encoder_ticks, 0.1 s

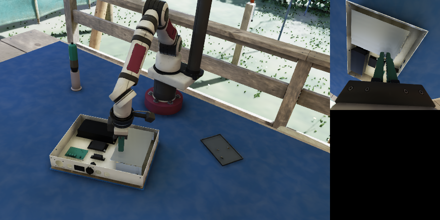R joints -16 45 84 -27 75 53, 408 92 93, -18 -16 -97, 80 56 -24, 6. Camera 969 546 768, -71 -39 -58, -54 84 9
1867,2558,3004,1740,2902,2656,6

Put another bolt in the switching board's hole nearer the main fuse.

1906,2567,2994,1702,2834,2749,0
